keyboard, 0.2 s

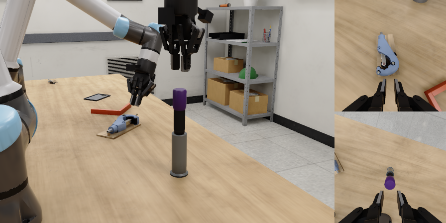R 31 107 781, 0 100 0, 64 0 -77, 28. L -119 313 1211, -28 88 -38, -81 -1 58, 16. Camera 1163, 0 29 96, 100 0 0

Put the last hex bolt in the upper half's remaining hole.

L> a11 r3 w22 i3 q7 j2 x1
